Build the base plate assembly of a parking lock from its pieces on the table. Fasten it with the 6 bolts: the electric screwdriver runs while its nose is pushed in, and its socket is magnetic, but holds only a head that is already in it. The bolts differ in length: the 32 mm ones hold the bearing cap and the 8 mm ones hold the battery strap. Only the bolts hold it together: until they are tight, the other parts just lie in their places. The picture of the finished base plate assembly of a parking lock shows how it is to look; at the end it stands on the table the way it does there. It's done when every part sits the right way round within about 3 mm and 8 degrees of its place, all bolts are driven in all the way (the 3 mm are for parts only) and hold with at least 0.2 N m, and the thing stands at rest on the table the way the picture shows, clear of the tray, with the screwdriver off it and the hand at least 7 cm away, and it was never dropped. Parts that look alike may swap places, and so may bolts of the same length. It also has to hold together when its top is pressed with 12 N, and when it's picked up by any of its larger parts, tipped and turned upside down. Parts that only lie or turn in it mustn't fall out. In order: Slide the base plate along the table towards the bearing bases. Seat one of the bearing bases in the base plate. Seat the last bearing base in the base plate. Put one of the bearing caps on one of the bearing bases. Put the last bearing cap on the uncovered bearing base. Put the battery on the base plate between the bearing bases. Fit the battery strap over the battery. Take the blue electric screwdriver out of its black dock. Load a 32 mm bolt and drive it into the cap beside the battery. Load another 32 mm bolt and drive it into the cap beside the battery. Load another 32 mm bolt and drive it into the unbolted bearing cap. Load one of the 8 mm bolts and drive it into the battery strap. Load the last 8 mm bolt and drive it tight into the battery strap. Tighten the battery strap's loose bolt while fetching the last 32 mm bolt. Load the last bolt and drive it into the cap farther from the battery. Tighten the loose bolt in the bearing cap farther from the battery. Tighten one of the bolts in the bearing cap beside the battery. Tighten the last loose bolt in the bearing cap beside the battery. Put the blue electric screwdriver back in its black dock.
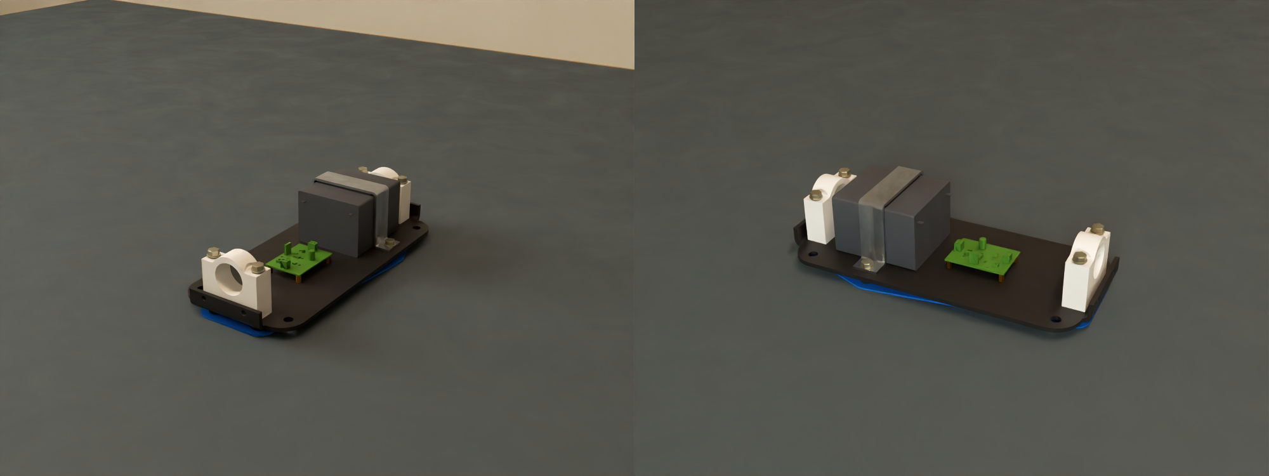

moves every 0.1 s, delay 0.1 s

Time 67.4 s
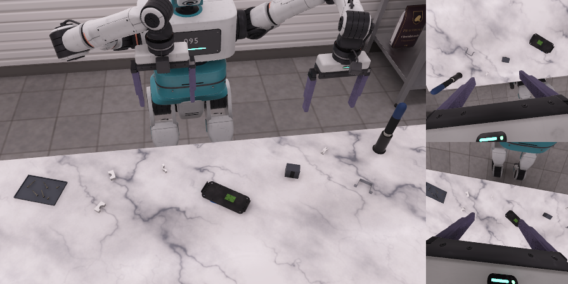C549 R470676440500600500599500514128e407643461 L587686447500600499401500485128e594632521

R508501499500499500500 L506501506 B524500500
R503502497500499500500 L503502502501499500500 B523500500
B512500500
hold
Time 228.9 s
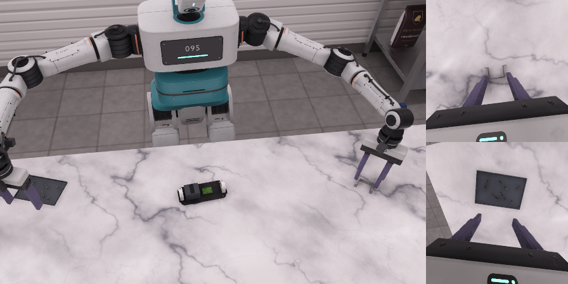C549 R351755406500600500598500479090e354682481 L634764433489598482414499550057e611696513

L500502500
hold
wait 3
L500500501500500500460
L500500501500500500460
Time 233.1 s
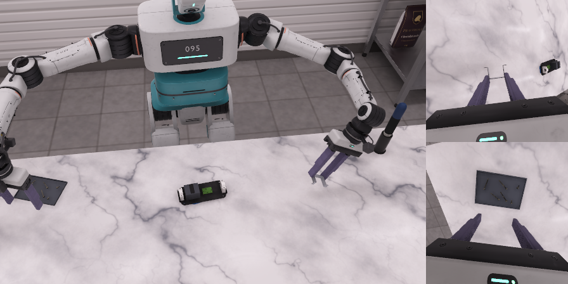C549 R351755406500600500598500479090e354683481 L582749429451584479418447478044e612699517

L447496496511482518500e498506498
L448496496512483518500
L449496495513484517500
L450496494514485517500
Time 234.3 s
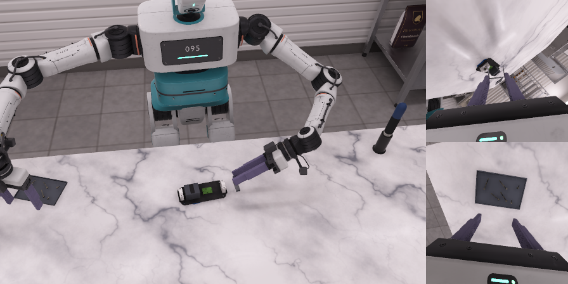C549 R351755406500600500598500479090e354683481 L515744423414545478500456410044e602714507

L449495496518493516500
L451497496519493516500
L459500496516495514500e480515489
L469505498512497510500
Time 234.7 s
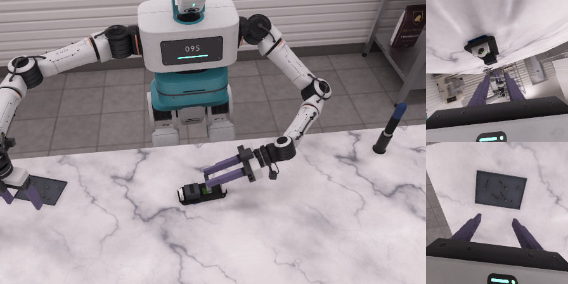C549 R351755406500600500598500479090e354683481 L492742422407529478518486403044e593722501

L481507499507498506500
L491507500503499503500
L498504499
hold
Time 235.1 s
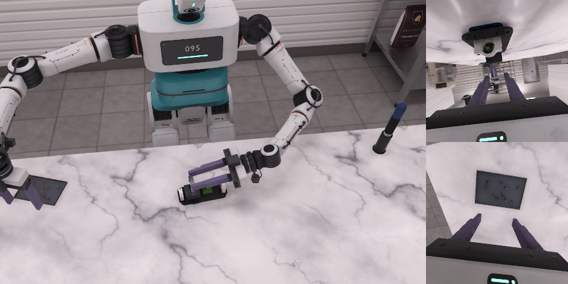C549 R351755406500600500598500479090e354682481 L482745421405521478522501402044e587727498

hold
hold
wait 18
L500501500
L500502500
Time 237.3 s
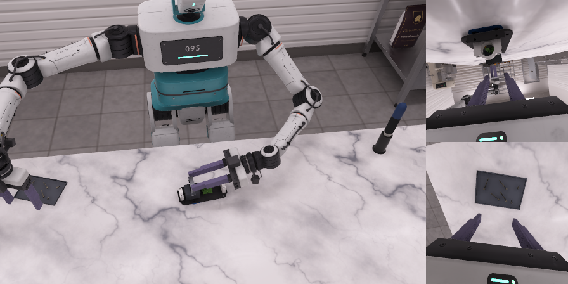C549 R351755406500600500598500479090e354682481 L483745421405521478522500402044e587727498

L499502500
L499502499500500499500
L500502499
L500501500
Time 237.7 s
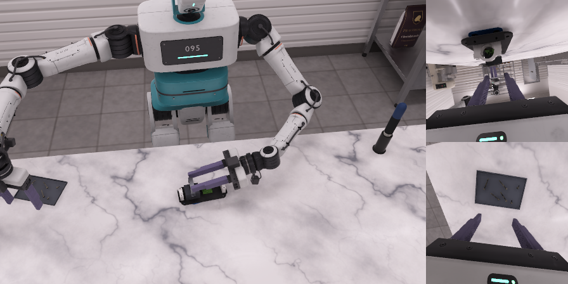C549 R351755406500600500598500479090e354682481 L482746420405522478522500402044e587727498

hold
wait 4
L500501500
hold
L500503500
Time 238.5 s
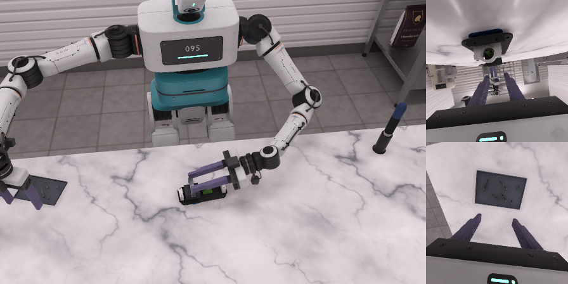C549 R351755406500600500598500479090e354682481 L482746421405522478522500402044e587727498

L500506500
L500509500
L500510500500499500500
L500511500
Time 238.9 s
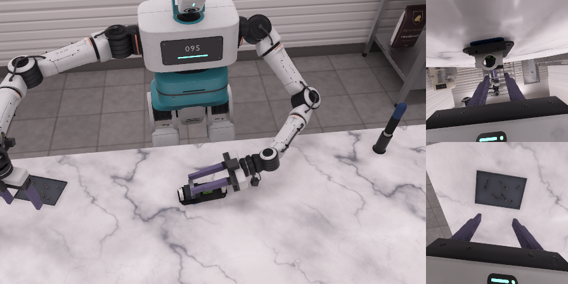C549 R351755406500600500598500479090e354682481 L482750421405522478523500403044e586729499

L500512500
L501511500
L501508500
L500505500
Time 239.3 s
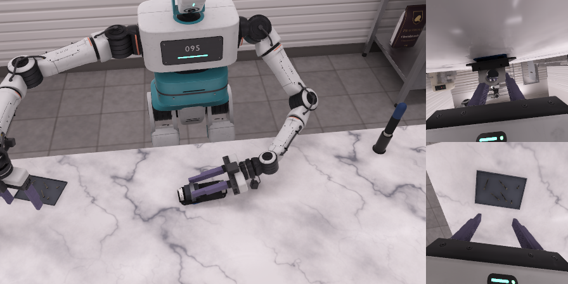C549 R351755406500600500598500479090e354682481 L483754421405522478523500403044e584731500

hold
L500502500
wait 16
L501501500
hold
hold
hold
hold
L500501500500500499514
L500501500500500499510
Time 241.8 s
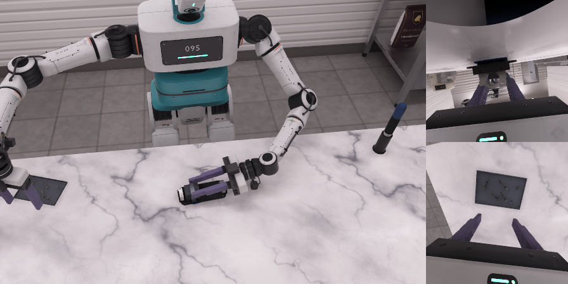C549 R351755406500600500598500479090e354682481 L483754421405521478523500403044e584731500

hold
L500500500
hold
hold
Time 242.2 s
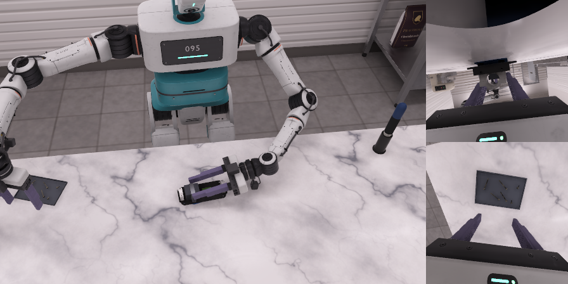C549 R351755406500600500598500479090e354682481 L483755421405522478523500403054e584731500

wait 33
L500498500
L500494500
L501486501
L503479502500500499509
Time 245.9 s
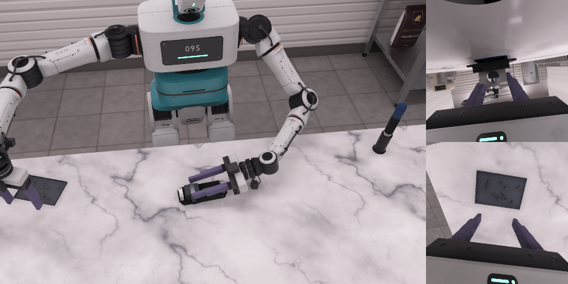C549 R351755406500600500598500479090e354682481 L483754421405522478523500403054e585730500

L512478504500500495500
L522480508500500491500
L534486511500500487500
L544494513500500484500e532462511
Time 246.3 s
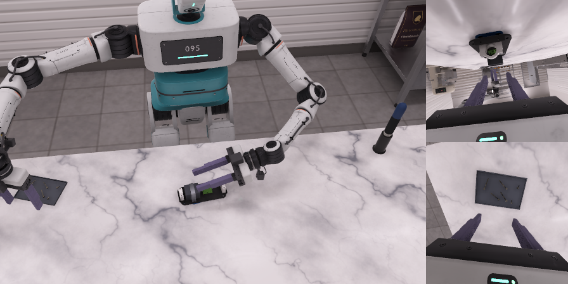C549 R351755406500600500598500479090e354682481 L490744423408532477523498403062e596719501

L549498514500501482500
L550498515500501481500
L550498516500501481500
L550498516500501481500
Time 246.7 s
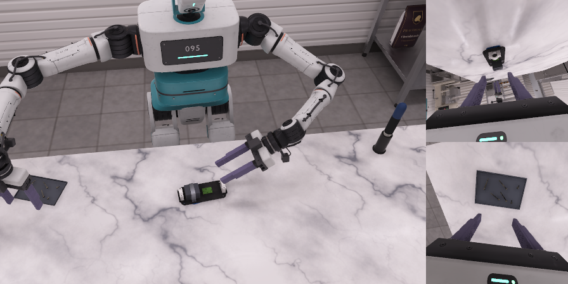C549 R351755406500600500598500479090e354682481 L509743429418553477522492403063e605706507

L550499516501501481500
L550499516501501480500
L550499516501501480500
L550499517501501481500
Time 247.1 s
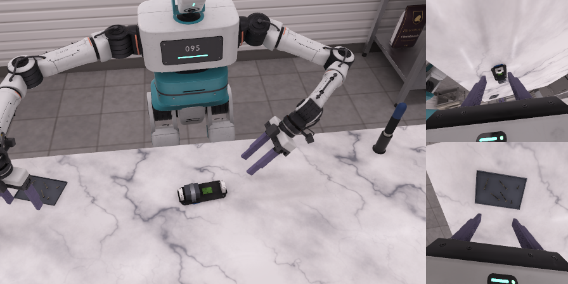C549 R351755406500600500598500479090e354682481 L531742436437574477519486403063e612696515

L550499516501502481500
L550499516501502480500
L550499516502502480500
L550499516502502480500
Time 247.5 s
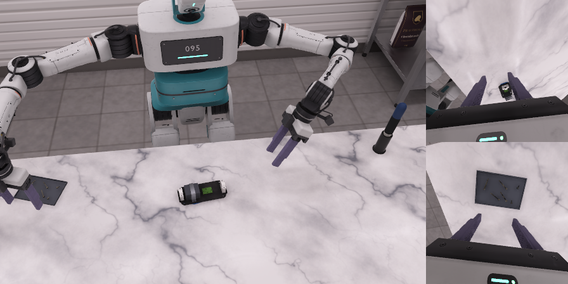C549 R351755406500600500598500479090e354682481 L556741444464591479512482402063e616688525

L550499516502501481500
L550499516502501481500
L549498516502502480500
L549498516502502480500
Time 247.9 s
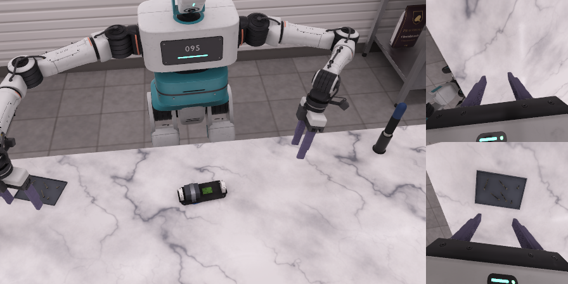C549 R351755406500600500598500479090e354682481 L578741451491598482505482402063e617685531

L550498516503502481500
L552498516503501481500
L552498516503501481500
L550498516503501480500
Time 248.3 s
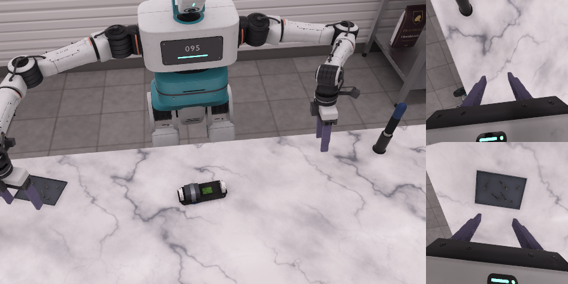C549 R351755406500600500598500479090e354682481 L598740458516598485498485401063e617683536

L550498517503501480500
L551499518503501481500
L551498518503501481500
L550496516503501481500
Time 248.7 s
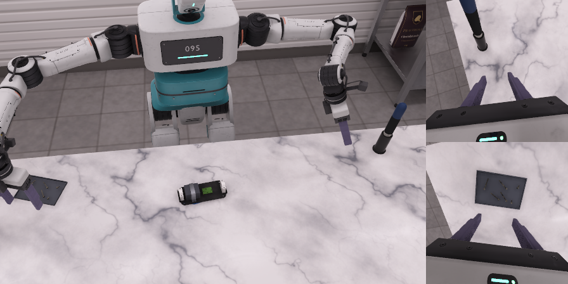C549 R351755406500600500598500479090e354682481 L620739465543589488493491401063e617681543

L546496514503501482500
L541498513503501484500
L531498510502501488500
L518499506501500492500
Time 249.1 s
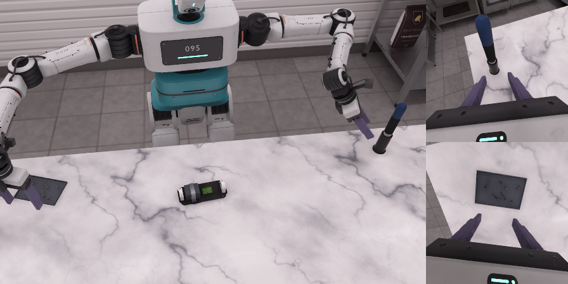C549 R351755406500600500598500479090e354682481 L643738472567574492489498401063e616679550

L509500504
L503500501500500499500
hold
hold
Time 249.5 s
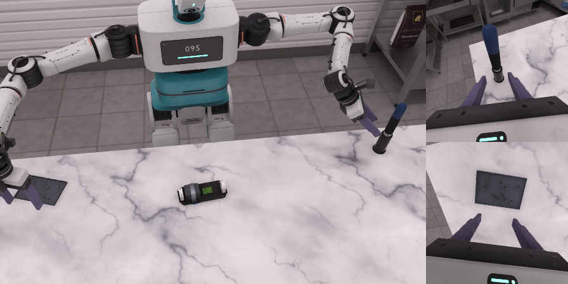C549 R351755406500600500598500479090e354682481 L646737474570570492489499401063e616679551

hold
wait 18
L503501499
L508503498
L515504497
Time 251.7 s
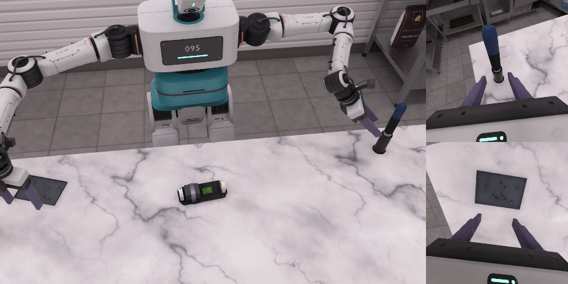C549 R351755406500600500598500479090e354682481 L647737473570571492490499401063e616679551

L521504497
L524503496
L524502496
L521502497
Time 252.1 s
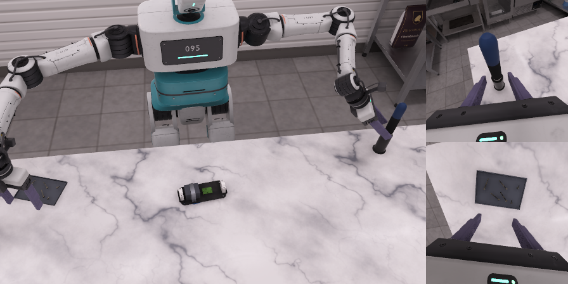C549 R351755406500600500598500479090e354682481 L658739472570571492490499401063e617679550

L517501498
L512500499
L507500500
L503500500
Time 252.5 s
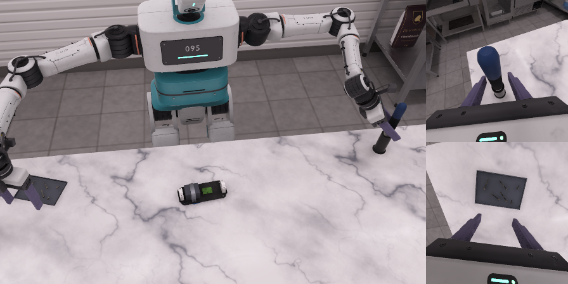C549 R351755406500600500598500479090e354682481 L663740471570571492489499401063e617679550

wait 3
L500500500500500500460
L500500500500500500460
L500500500500500500460
hold
L500500500500500500460
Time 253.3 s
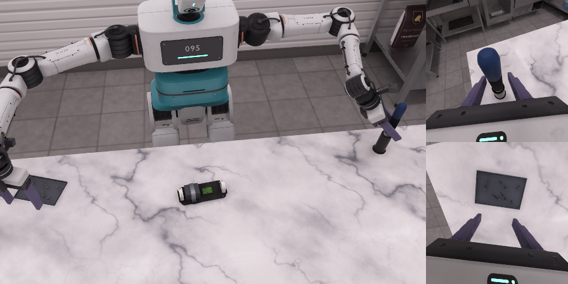C549 R351755406500600500598500479090e354682481 L664740471570571492489499401055e617679550

L500500500500500500467
hold
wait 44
R500500500500502500460
R499501502500507500460
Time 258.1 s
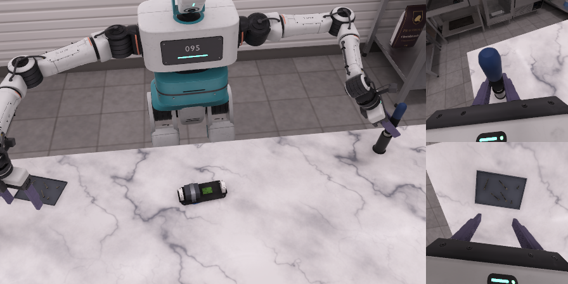C549 R351755406500600500598500479090e354682481 L664740471570571492489500401031e617679550

R499502505500518500460
R499502509500532500500
R499502512500543500460
R500503513500549500460
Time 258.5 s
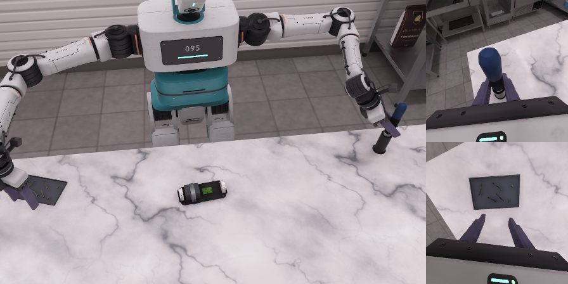C549 R350755408500600500588500453056e352683483 L664740471570571492489500401031e617679550

R499503514501553500461
R499503514501554499500
R499503514500554499500
R498503515500554500500
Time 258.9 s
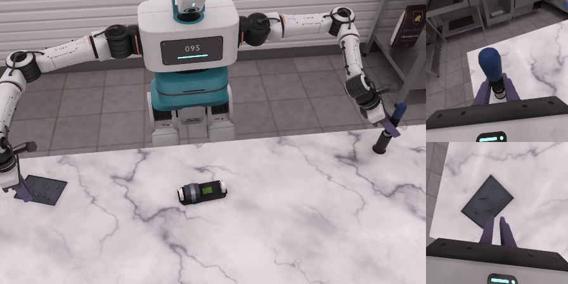C549 R350757414500600500529500404011e350683488 L664740471570571492489500401031e617679550

R499502514500551500500
R500502512500547500500
R499502510500537500500
R499501506500523500500
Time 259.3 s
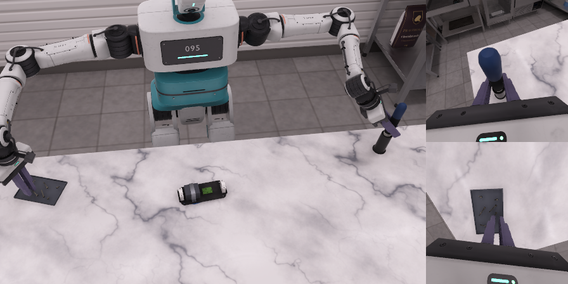C549 R350758420500600500454500411011e347682495 L664740471570571492489500401031e617679550

R500501503500512500500
hold
hold
hold
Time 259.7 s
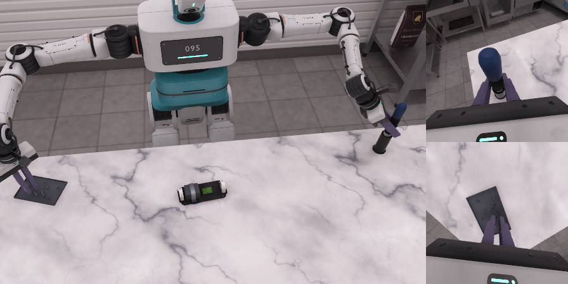C549 R349758422500600499435499424011e347682497 L664740471570571492489500401031e617679550

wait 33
R500500500500500500503
R500501499
R500504499
R501508499
R503510499501500499495
